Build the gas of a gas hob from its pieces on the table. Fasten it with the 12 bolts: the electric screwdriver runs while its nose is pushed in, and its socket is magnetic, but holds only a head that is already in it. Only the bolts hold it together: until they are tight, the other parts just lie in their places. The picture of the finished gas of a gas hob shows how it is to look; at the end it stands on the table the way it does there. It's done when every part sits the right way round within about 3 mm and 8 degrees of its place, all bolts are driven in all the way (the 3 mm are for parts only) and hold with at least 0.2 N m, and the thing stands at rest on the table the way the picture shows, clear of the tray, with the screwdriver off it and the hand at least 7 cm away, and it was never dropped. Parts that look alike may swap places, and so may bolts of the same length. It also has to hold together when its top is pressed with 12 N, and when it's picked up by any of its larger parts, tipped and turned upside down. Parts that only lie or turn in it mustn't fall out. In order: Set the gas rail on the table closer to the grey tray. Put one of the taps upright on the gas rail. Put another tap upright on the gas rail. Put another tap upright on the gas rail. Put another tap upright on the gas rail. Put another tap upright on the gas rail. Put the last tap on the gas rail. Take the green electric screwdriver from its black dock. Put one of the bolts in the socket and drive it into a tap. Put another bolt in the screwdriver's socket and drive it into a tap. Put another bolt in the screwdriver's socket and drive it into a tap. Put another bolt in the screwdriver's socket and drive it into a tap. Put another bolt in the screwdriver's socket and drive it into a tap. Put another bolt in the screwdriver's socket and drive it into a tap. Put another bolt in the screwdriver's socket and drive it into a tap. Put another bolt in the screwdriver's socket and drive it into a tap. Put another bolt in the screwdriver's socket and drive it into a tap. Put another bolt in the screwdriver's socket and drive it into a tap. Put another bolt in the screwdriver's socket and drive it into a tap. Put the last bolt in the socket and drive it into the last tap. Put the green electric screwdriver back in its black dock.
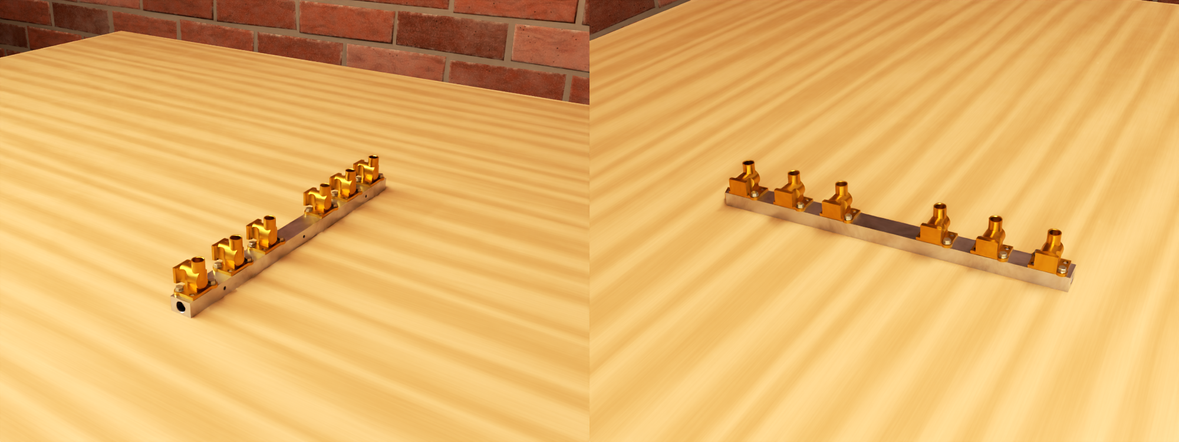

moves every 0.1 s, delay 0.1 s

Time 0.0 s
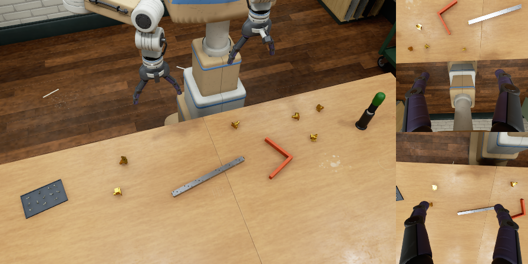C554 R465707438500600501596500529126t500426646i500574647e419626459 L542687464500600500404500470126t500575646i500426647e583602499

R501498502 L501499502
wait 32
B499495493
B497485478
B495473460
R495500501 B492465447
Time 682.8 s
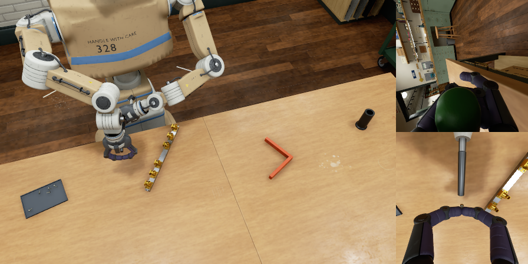C554 R431759409500600501599500514000t500493629i500506630e384670431 L407765453410543487542591506000t500504640i500519568e510733501

L501498496i498471452
Li498470453
Li498471452
Li498470453
Ri500488491 Li498471452
Li498470453
Li498471452
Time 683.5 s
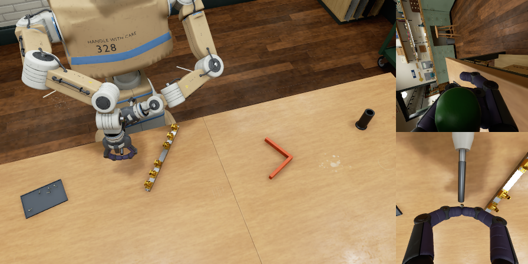C554 R431759409500600501599500514000t500493629i500506630e384670431 L407765451411543487542590506000t500504640i500519568e509732499

Li498470453
Li498471452
Li498470453
Li498471452
Li498470453
Li498471452
Li498470453
Li498471452
Li498470453
Li498471452
Li498470453
Li498471452
Li498470453
Li498471452
Li498470453
Rt500508495i500485489 Li498471452
Rt500509494i500484488 L501499500i498470453
L501499498i498471452
L501499497i498470453
L500498497i498471452
L501498496i498470453
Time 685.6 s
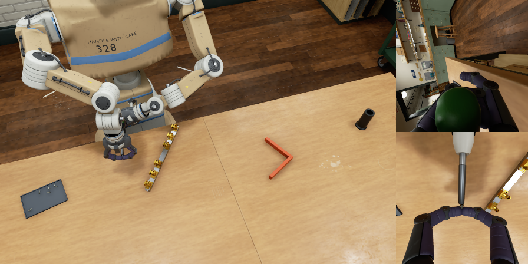C554 R431759409500600501599500514000t500493629i500506630e384670431 L407766449411543487542590506000t500504640i500519568e509732499

L501498495i498471452
L502498494i498470453
L502498494i498471452
L502498494i498470453
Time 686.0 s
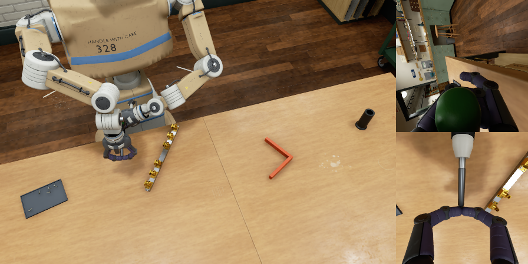C554 R431759409500600501599500514000t500493629i500506630e384670431 L407766448411543486542590506000t500504640i500519568e508731498

L502498495i498471452
Li498470453
L501497497i498471452
Li498470453
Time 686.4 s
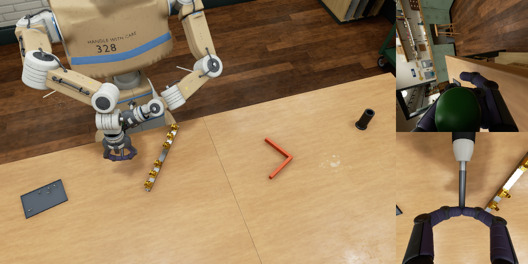C554 R431759409500600501599500514000t500493629i500506630e384670431 L408766446411543486542590506000t500504640i500519568e508731498

L501498499i498471452
L501498502i498470453
L500498503i498471452
L500498503i498470453
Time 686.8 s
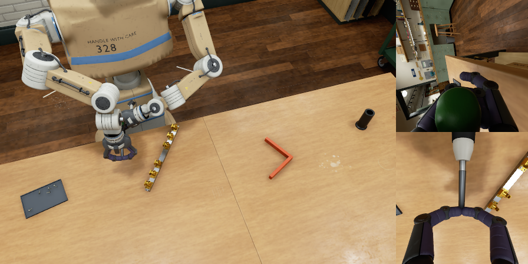C554 R431759409500600501599500514000t500493629i500506629e384670431 L407766447411543485542591506000t500504640i500519568e508731498

L500498503i498471452
Li498470453
Li498471452
Rt500509495 Li498470453
Li498471452
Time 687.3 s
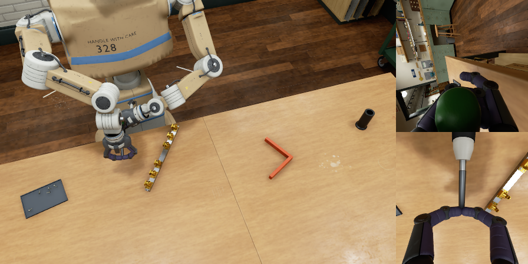C554 R431759409500600501599500514000t500493629i500506630e384670431 L407766448411543486542591506000t500504640i500519568e508731498

Li498470453
Li498471452
Li498470453
Li498471452
Li498470453
Li498471452
Li498470453
Li498471452
Li498470453
Li498471452
Li498470453
Li498471452
Li498470453
Li498471452
Li498470453
Li498471452
Li498470453
Li498471452
Li498470453
Li498471452
Li498470453
Li498471452
Li498470453
Li498471452
Li498470453
Li498471452
Li498470453
Rt500507495i500486489 Li498471452
Rt500503498i500494496 Li498470453
Rt500499500i500501500 Li498471452
Rt500497500i500503500 Li498470453
Rt500495500i500505500 Li498471452
Rt500487502i500512501 Li498470453
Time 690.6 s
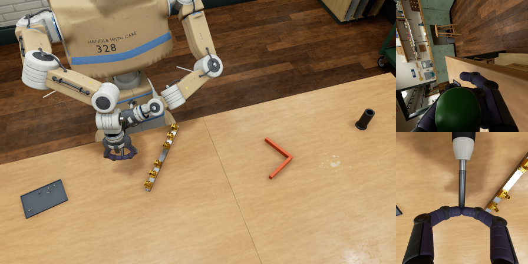C554 R431759409500600501599500514000t500492629i500506630e384670431 L407766448411543486542590506000t500504640i500519568e508731498

Rt500486502 Li498471452
Rt500490501 Li498470453
Rt500498499i500504500 Li498471452
Rt500502499 Li498470453
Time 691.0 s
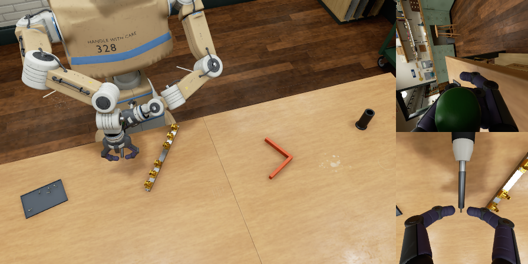C554 R431759409500600501599500514022t500478631i500517631e384670431 L407766447411543486542590506000t500504640i500519568e508731498

Li498471452
Li498470453
Li498471452
R499498498501502498500 L502495505501499500500i498470453
R499498495502504495500 L505492509502497501500i498471452
R498499493506510488500 L513484512507494504500i498470453
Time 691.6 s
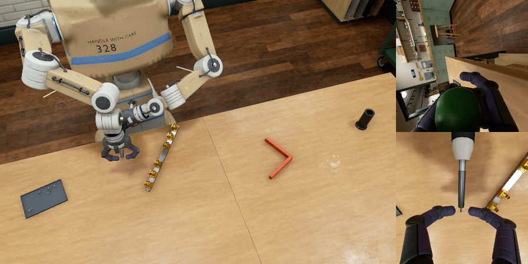C554 R431759409501600501599499513022t500480630i500519630e383670431 L408765448410542486542591507000t500504640i500519568e508731498

R497500494510517480500t500496500i500504500 L521475513512490507500i498471452
R496500496514524473500t500486502i500516504 L529466509517487510500i498470453
R496501500517529470500t500492503i500514510 L534462504520485512500i498471452
R498501503520532470500t500490501i500512503 L536460497521484514500i498470453
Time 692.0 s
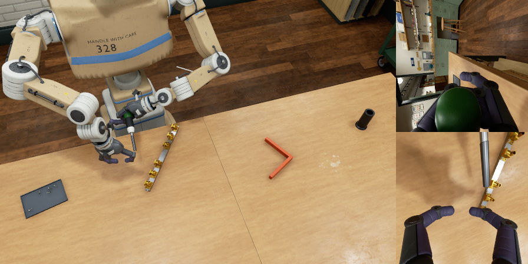C554 R431759406526596510596475490030t500476630i500523631e365676425 L416756452409537481532591526000t500504640i500519568e517734506

R502501506523533473500t500492508i500516512 L536460492521484515500i498471452
R507503508525534476500t500478513i500521508e452543509 L536461486522485517500i498470453
R512505511527535480500t500468513i500535509 L534463480523486518500i498471452
R519506515528537482500t500465507 L531465472524486519500i498470453
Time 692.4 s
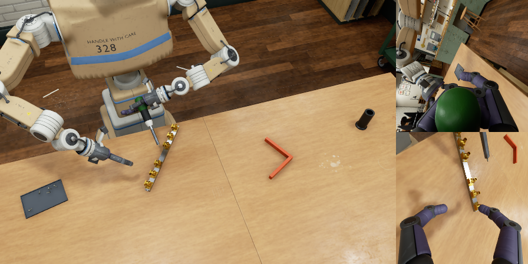C554 R432760408565574514565454440066t500461639i500544644e339693425 L431741448408526469503581558000t500504640i500519568e527734514

R525507519528538484500i500519501 L528468465524486520500i498471452
R531508521526538486500t500488499i500509499 L523475460524487521500i498470453
R534510522524539487500e507542514 L519480456524488522500i498471452
R532511521519536489500 L516487453523489523500i498470453
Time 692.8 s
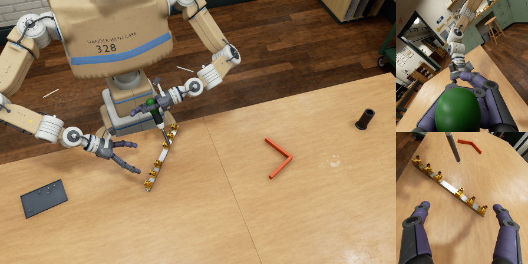C554 R442763414584555499514476404126t500427646i500572647e332710431 L442728434410513458470552580000t500504640i500519568e527732512

R527513519515530491500t500499500 L513493451522490523500i498471452
R517512513509520494500 L510501458519492519500i498470453
R509509507504511496500 L506507468514494514500i498471452
R503505504501505498500 L503510481509496509500i498470453
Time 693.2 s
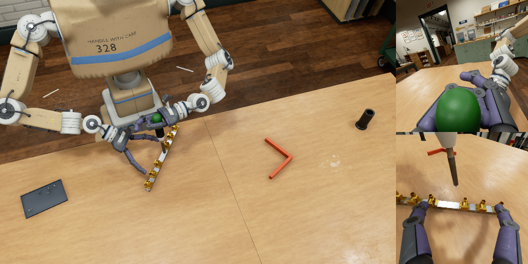C554 R453768419584547475472499404126t500425646i500574646e338725436 L448725414414500449450513585000t500504640i500519568e519732505

L500509493i498471452
L500505499501498500500i498470453
Li498471452
L500499502i498470453
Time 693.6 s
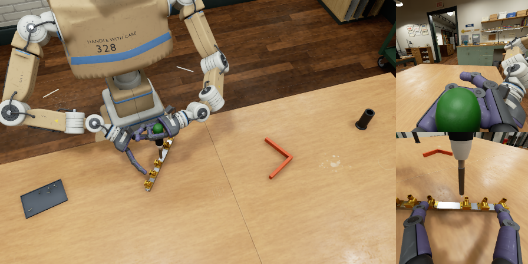C554 R454770420584546472468500405126t500425646i500574646e339727438 L449729409416496446446501584000t500504640i500519568e515732503

Li498471452
Li498470453
Li498471452
Li498470453
Li498471452
L500498501501500500500i498470453
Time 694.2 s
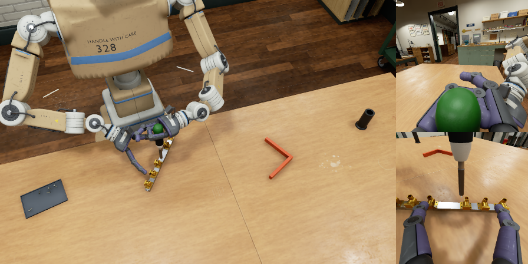C554 R454770420584546472468500405126t500425646i500574646e339727438 L449730409416496445445502584000t500504640i500519568e515733503

Li498471452
Li498470453
Li498471452
Li498470453
Li498471452
Li498470453
Li498471452
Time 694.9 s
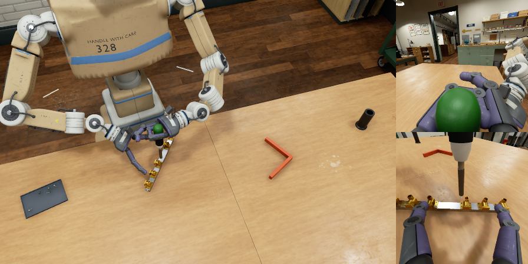C554 R454770420584546472468500405126t500425646i500574646e339727438 L449730409416496445445501584000t500504640i500519568e515733503

Li498470453
Li498471452
Li498470453
Li498471452
Li498470453
Li498471452
Li498470453
Li498471452
Li498470453
Li498471452
Li498470453
Li498471452
Li498470453
Li498471452
Li498470453
Li498471452
Li498470453
Li498471452
Li498470453
Li498471452
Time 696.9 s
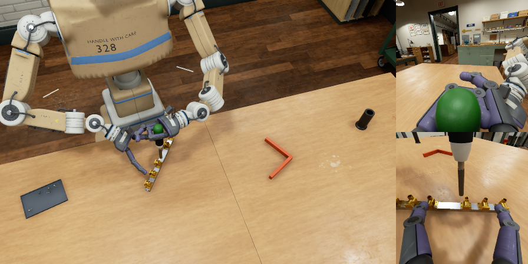C554 R454770420584546472468500405126t500425646i500574646e339727438 L449730409416496445445501584000t500504640i500519568e515733503

Li498470453
Li498471452
Li498470453
Li498471452
Li498470453
Li498471452
Li498470453
Li498471452
Li498470453
Li498471452
Li498470453
L500499502i498471452
L500502502i498470453
L500504502i498471452
L500506501i498470453
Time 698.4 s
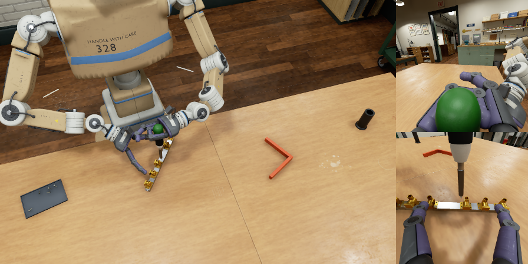C554 R454770420584546472468500405126t500425646i500574646e339727438 L449730409416496445445501584000t500504640i500519568e515733503

L500507501i498471452
L500506501i498470453
L499504501i498471452
L499502501i498470453
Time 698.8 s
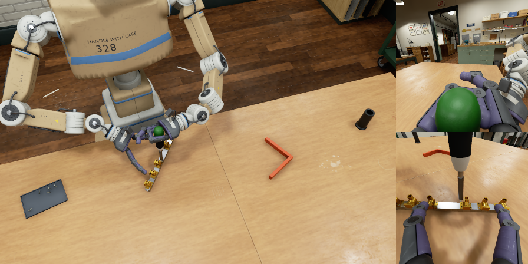C554 R454770420584546472468500405126t500425646i500574646e339727438 L449734409416496445445501584000t500504640i500519568e514733503

Li498471452
Li498470453
L500498501i498471452
Li498470453
Li498471452
Li498470453
Li498471452
Li498470453
Li498471452
Li498470453
Li498471452
Li498470453
Li498471452
Li498470453
Li498471452
Li498470453
Li498471452
Li498470453
Li498471452
Li498470453
Li498471452
Li498470453
Li498471452
Li498470453
L500499501i498471452
L500500501i498470453
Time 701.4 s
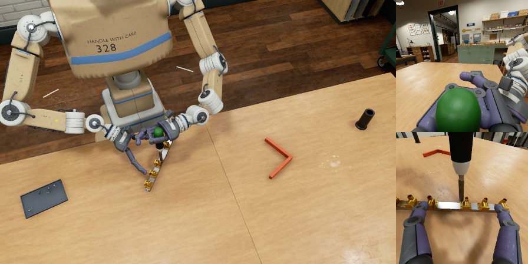C554 R454770420584546472468500405126t500425646i500574646e339727438 L448735408416496445445501584000t500504640i500519568e514734503

L500500501i498471452
L500500501i498470453
L500501501i498471452
Li498470453
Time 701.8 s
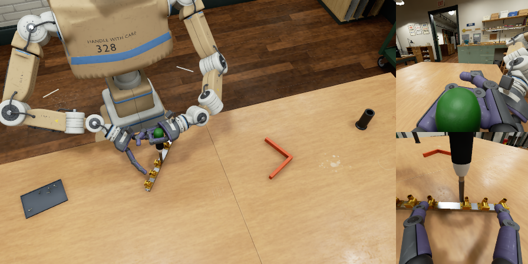C554 R454770420584546472468500405126t500425646i500574646e339727438 L448735408416496445445501584000t500504640i500519568e514734503

Li498471452
Li498470453
Li498471452
Li498470453
Li498471452
L500499502i498470453
L500500502i498471452
L500501502i498470453
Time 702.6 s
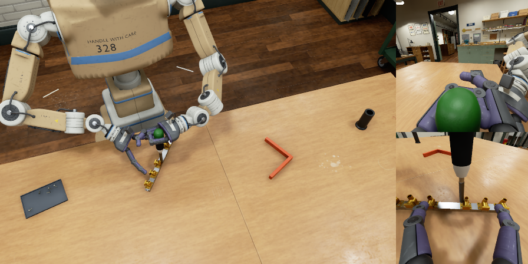C554 R454770420584546472468500405126t500425646i500574646e339727438 L448736408416496445445501584000t500504640i500519568e514734503

L500501501i498471452
L499501501i498470453
L499502502i498471452
L500503502i498470453
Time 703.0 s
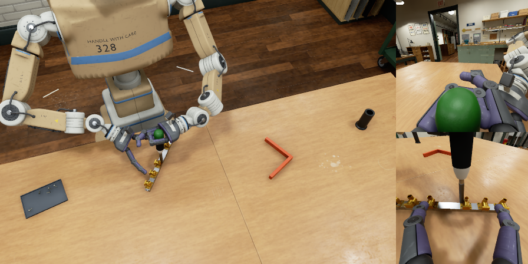C554 R454770420584546472468500405126t500425646i500574646e339727438 L448737408416496445445501584000t500504640i500519568e513734503

L501504501i498471452
Li498470453
Li498471452
L500502502i498470453
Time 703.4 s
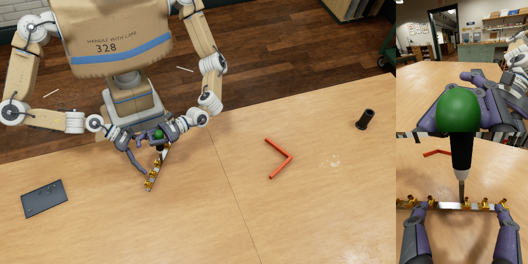C554 R454770420584546472468500405126t500425646i500574646e339727438 L448738408416497445445501584000t500504640i500519568e513733503

Li498471452
Li498470453
L500502502i498471452
Li498470453
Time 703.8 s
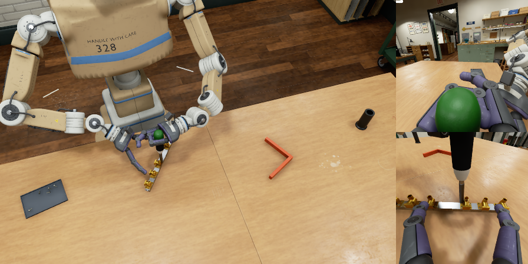C554 R454770420584546472468500405126t500425646i500574646e339727438 L448738408416498445445501584000t500504640i500519568e513733503

L500503502i498471452
Li498470453
Li498471452
Li498470453
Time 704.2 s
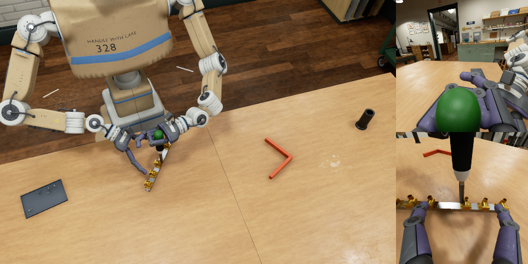C554 R454770420584546472468500405126t500425646i500574646e339727438 L448738408416498445445501584000t500504640i500519568e513733503

Li498471452
Li498470453
L500503502i498471452
Li498470453
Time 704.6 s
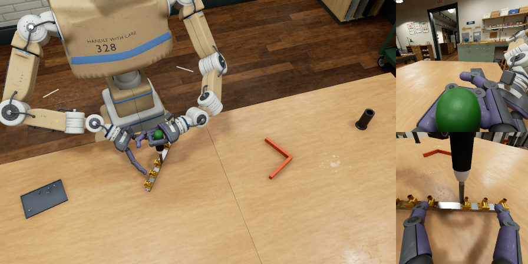C554 R454770420584546472468500405126t500425646i500574646e339727438 L448738408416498445445501584000t500504640i500519568e513733503

Li498471452
L501502502i498470453
Li498471452
Li498470453
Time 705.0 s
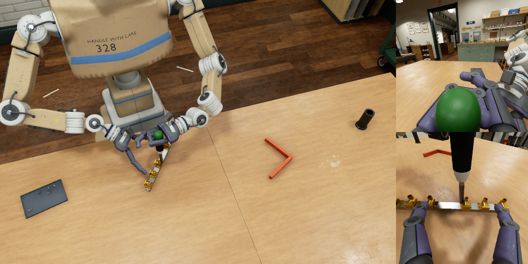C554 R454770420584546472468500405126t500425646i500574646e339727438 L448738408416498445445501584000t500504640i500519568e513733503

Li498471452
L501503502i498470453
L500503502i498471452
Li498470453
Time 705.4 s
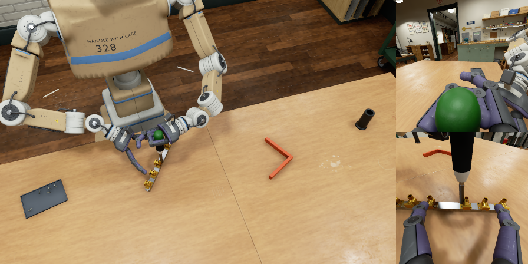C554 R454770420584546472468500405126t500425646i500574646e339727438 L448738408416498445445501584000t500504640i500519568e513733503

Li498471452
Li498470453
Li498471452
Li498470453
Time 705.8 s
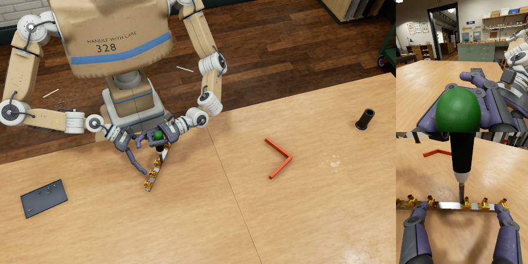C554 R454770420584546472468500405126t500425646i500574646e339727438 L448739408416498445445501584000t500504640i500519568e513733503

Li498471452
Li498470453
Li498471452
Li498470453
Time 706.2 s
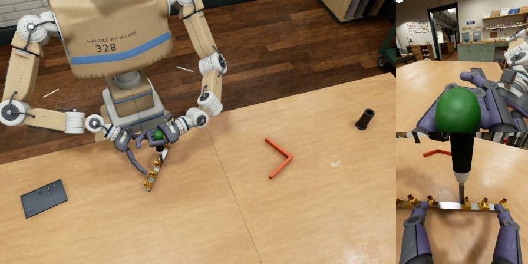C554 R454770420584546472468500405126t500425646i500574646e339727438 L448739408416498445445501584000t500504640i500519568e513733503

Li498471452
Li498470453
Li498471452
Li498470453
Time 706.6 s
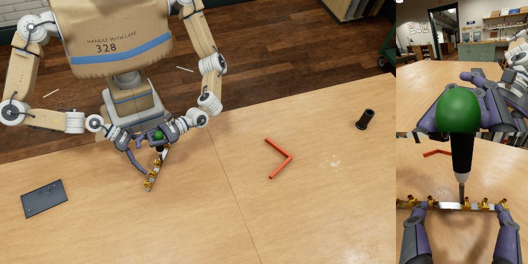C554 R454770420584546472468500405126t500425646i500574646e339727438 L448739408417498445445501583000t500504640i500519568e513734503

Li498471452
Li498470453
Li498471452
Li498470453
R499497501 L501502502i498471452
R497494502 L501502501500498501500i498470453
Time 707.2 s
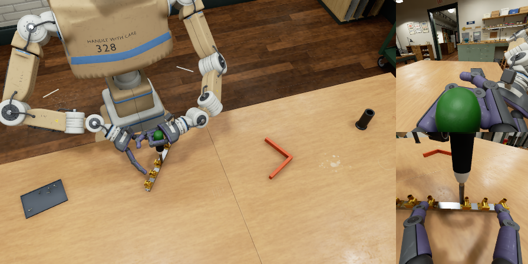C554 R454770420584546472468500405126t500425646i500574646e339727438 L448739408416498445445501584000t500504640i500519567e513733503

R495490503 L501490500500496501500i498471452
R494489504 L501461501i498470453e507498502
R494490503 L501444502i498471452
L500458502i498470453
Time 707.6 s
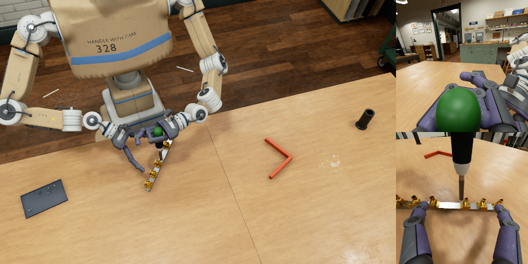C554 R452766421584546472468500405126t500425646i500574646e337726438 L449729407418497442442501582000t500504640i500519567e514734504

L499485502499500500500i498471452
Li498470453
Li498471452
Li498470453
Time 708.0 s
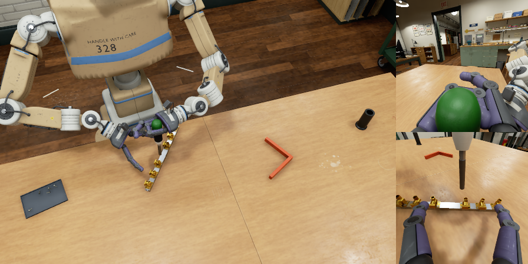C554 R451766421584546472468500405126t500425646i500574646e336725437 L449723408418497442442501582000t500504640i500519567e516732503

Li498471452
Li498470453
Li498471452
Li498470453
Li498471452
Li498470453
Li498471452
Li498470453
Li498471452
Li498470453
Li498471452
Li498470453
Li498471452
Li498470453
Li498471452
Li498470453
Li498471452
Li498470453
Li498471452
Li498470453
Li498471452
Li498470453
Li498471452
Li498470453
Li498471452
Li498470453
Li498471452
Li498470453
Li498471452
Li498470453
Li498471452
Li498470453
Li498471452
Li498470453
R498498501498498502500 Li498471452
R494497499493495505500 Li498470453
R487495496486490509500 L498497503500500498500i498471452
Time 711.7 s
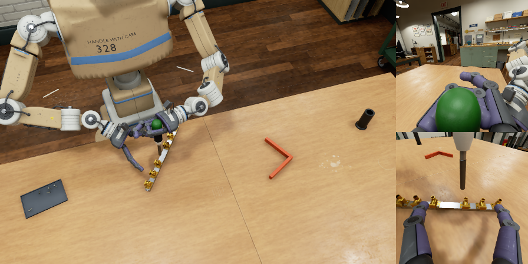C554 R451766421584547472469499405126t500425646i500574646e336725437 L448723408418496442442501582000t500504640i500519567e516733503

R479494493478484514500e489474489 L493496506498501496500i498470453
R473493491472479518500 L484495511495503493500i498471452
R469492489468475520500 L473494519491504488500i498470453
R468492490467473521500t500511500i500489500 L464495525487505484500i498471452
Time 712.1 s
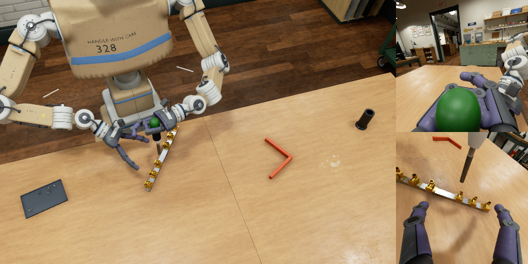C554 R443764418580554474491468406126t500425646i500574646e331716434 L445723410417498444444507582000t500504640i500519567e516733503

R467492490467471522500t500513500i500487500 L459498529484507482500i498470453
R467492490469469522500t500512500i500488500 L459502531483509481500i498471452
R468493489470468521500t500508500i500489500e490469497 L460506534482509480500i498470453
R469495490472468520500t500506500i500488500 L463511535482510480500i498471452
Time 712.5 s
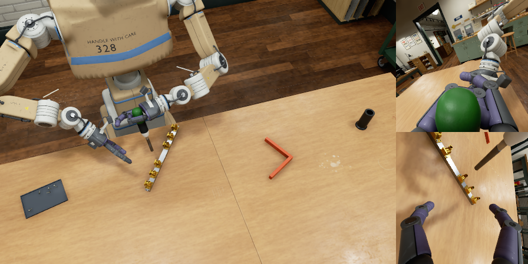C554 R430762414572566477540435436108t500437646i500562647e324704432 L430722421413507451456537582000t500504640i500519567e514733503

R469496489472466520500t500506500i500488500 L465515536481511480500i498470453
R469497489474465520500t500506500i500489500 L469520535481512481500i498471452e499497496
R469497489475464520500t500507500i500488495 L473524535480513482500i498470453
R469498490477463519500t500507500i500488491 L478529535480514482500i498471452
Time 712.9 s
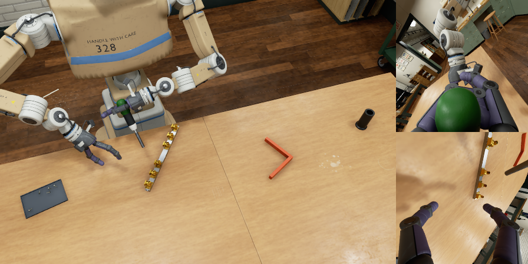C554 R416761410561577481577436491087t500445646i500549647e320694433 L415729435410518460482567572000t500504640i500519567e513733502

R469499490478462518500t500508500i500487485 L482533534479515482500i498470453
R468501490479461518500t500508497i500489488 L486537532478516483500i498471452
R469502489480460518500t500508494i500490492 L491540529478517484500i498470453
R470503489481459517500t500508491i500490497e502487499 L495542526479518485500i498471452
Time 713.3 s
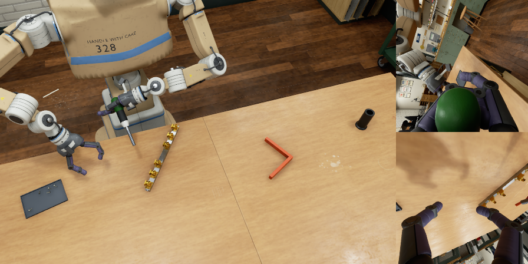C554 R402761405549586485578464551062t500454646i500532634e318689434 L407743449409530472513586549000t500504640i500519567e512734503

R470504489483458516500t500510488i500489499 L499541522479518486500i498470453
R469505490484457516500t500511489i500488500 L501537518481516487500i498471452
R469506490486457515500t500510493i500488500 L502527513486512491500i498470453
R469508490488457515500t500507497i500495500 L502515508491508494500i498471452
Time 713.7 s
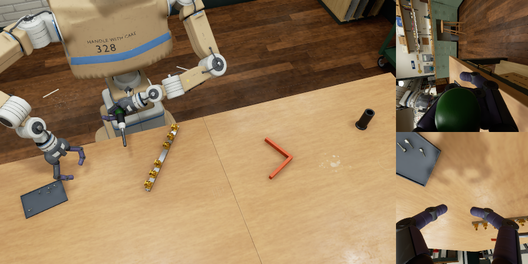C554 R389764400537592489538496592037t500467633i500521631e318685434 L405761458410540484537591516000t500504640i500519567e513735504

R468509490489456515500t500506499i500495500 L501506504i498470453
R469509491490455514500t500505500 Li498471452
R469509490492455513500t500512500e510492495 Li498470453
R469510490494453513500t500503499i500497498 Li498471452e501496497
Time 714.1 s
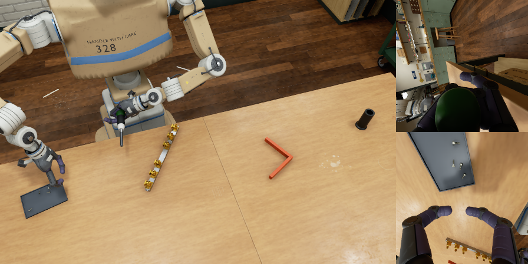C554 R375768396523597493476513596022t500475630i500514631e319683433 L406766460410543487542590506000t500504640i500519567e512734503

R470510490495454512500t500505498i500492496 Li498470453
R470510490496454511500t500507496i500486492 Li498471452
R471511491498456510500t500510495i500484491 Li498470453
R475509492499462509500t500509496i500489494 L501498501499500499500i498471452
